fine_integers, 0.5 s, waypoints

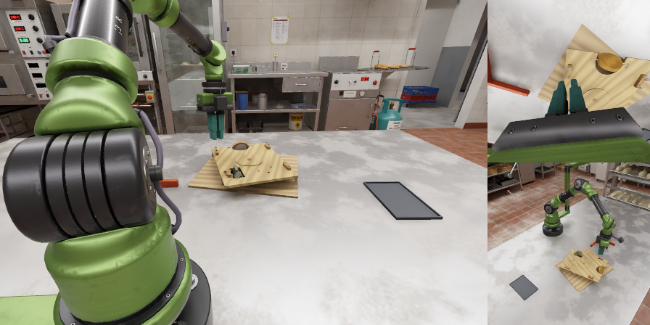R 483 -58 99, -9 2 -100, 51 -86 -6, 11. Camera -174 -122 314, 90 -2 -43, -3 -100 -1
48308,-5840,9932,-29880,-8251,1293,1106

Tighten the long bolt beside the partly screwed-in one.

47709,-5821,10132,-25482,-16798,1338,1080
